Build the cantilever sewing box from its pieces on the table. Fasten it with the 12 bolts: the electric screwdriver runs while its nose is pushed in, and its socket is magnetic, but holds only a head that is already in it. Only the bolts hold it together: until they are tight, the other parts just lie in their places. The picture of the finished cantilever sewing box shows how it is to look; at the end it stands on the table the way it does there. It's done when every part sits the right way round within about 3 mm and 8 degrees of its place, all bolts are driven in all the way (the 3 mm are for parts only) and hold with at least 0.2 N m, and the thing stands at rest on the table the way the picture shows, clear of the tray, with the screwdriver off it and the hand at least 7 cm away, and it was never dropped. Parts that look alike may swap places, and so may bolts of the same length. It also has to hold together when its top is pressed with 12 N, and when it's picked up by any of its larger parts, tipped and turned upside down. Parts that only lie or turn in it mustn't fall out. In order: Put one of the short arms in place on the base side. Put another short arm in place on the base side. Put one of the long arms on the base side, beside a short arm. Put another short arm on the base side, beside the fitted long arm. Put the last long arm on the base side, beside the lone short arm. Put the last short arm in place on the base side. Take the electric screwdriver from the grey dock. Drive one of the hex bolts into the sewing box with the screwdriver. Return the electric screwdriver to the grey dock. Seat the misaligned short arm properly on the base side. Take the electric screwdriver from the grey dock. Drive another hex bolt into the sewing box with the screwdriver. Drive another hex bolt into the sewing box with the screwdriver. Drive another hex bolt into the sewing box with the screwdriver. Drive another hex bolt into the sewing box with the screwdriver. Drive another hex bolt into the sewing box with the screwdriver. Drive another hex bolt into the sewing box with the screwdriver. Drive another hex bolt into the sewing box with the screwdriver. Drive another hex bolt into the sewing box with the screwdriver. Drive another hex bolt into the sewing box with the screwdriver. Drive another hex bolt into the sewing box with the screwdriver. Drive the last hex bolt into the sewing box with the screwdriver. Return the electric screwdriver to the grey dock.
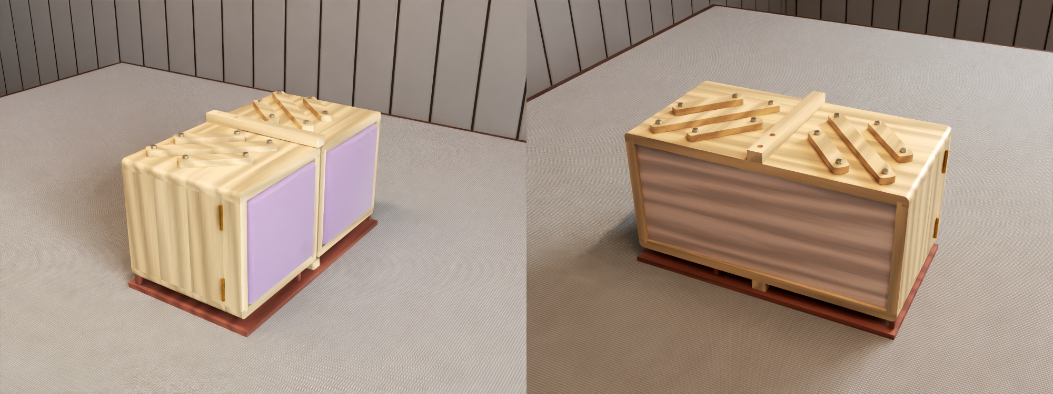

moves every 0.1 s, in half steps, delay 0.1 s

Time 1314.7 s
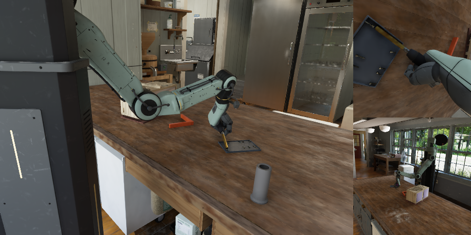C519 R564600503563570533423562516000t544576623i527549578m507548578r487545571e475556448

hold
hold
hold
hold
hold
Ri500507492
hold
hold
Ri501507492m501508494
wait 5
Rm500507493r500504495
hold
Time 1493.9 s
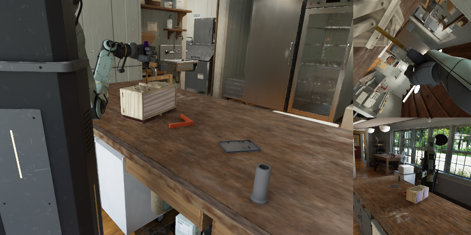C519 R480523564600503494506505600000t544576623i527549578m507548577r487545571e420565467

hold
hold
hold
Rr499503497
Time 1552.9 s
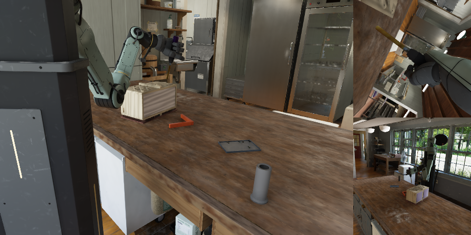C519 R515521552592525470530507595000t544576623i527550577m507548577r487545571e435557480

R561524425504522519500
R558526426504524519500r500503498
R554526425506524518500m501506496
R552528424506524518500
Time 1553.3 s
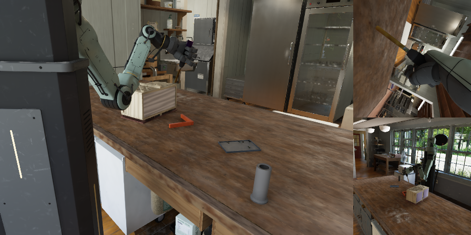C519 R528527535581538456544509589000t544576623i527550578m507548577r487545571e443557477

R551532421506524518500i501507492
R550532420506524518500
R548534419506524518500m500505495
R546536418507526516500r499502497
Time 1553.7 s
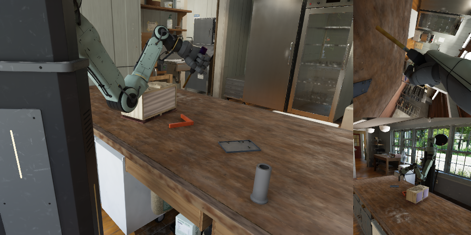C519 R539535517566549444559512580000t544576623i527550577m508549578r487545571e450558472

R544538419507526516500
R539538418507526516500m499505495
R537538417508526517500
R536540416509528515500
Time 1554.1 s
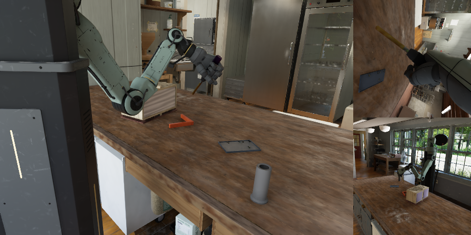C519 R548544498548559435572516568000t544576623i527549577m507548577r486545571e457558466

R535540413509528515500
R534542415509528515500m500506496r500502498
R534542415508528514500
R531542416509530515500i501507493
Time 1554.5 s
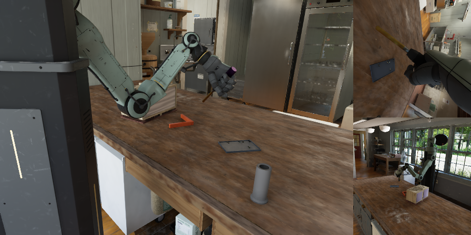C519 R555555478526568431583522552000t544576623i527549577m507548577r486545571e463559459

R527542415509530515500
R527542418509530515500
R528542421510530514500
R524544423510530514500
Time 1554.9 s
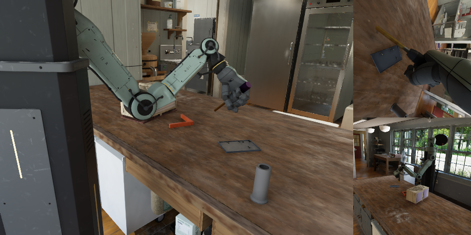C519 R560565459501574432590529533000t544576623i527550577m507548577r486545571e470557452

R520546423509532513500
R519542425510532511500
R519542427510530511500
R519544432510530511500r501502498
